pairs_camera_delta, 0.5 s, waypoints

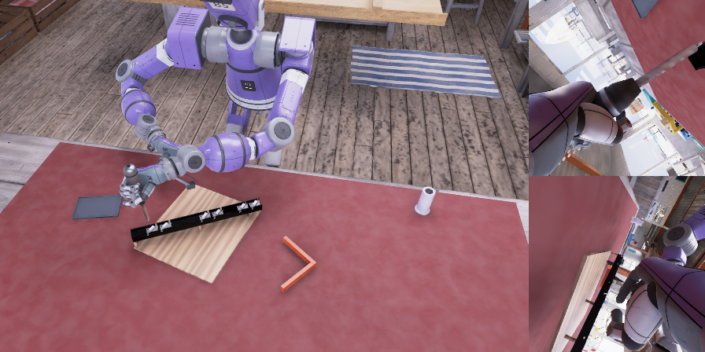R -303 -3 1437, 5 86 -51, 100 -4 4, 3, tips 17 34 106, 18 60 107, 7 43 74, -10 40 66. L -376 77 1162, -36 72 -59, 93 22 -30, 0, tips 35 -63 103, 20 -36 70, 5 -35 69, -9 -32 63. Base. Camera 1082, -1 -72 -70

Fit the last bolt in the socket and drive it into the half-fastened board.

R: position x=+0 y=+0 z=+0 grip=-1 thumb thumb_x=+0 thumb_y=+0 thumb_z=+0 index index_x=+0 index_y=+0 index_z=+0 middle middle_x=-1 middle_y=+0 middle_z=-1 ring ring_x=+0 ring_y=+1 ring_z=+0 | L: position x=-6 y=+17 z=-4 rotation rx=+0.3 ry=+0.0 rz=-0.1 thumb thumb_x=-1 thumb_y=-2 thumb_z=-1 index index_x=+2 index_y=-8 index_z=-13 middle middle_x=+0 middle_y=-8 middle_z=-12 ring ring_x=-1 ring_y=-12 ring_z=-9 | base forward=+0 left=+0 turn_left=+0.0
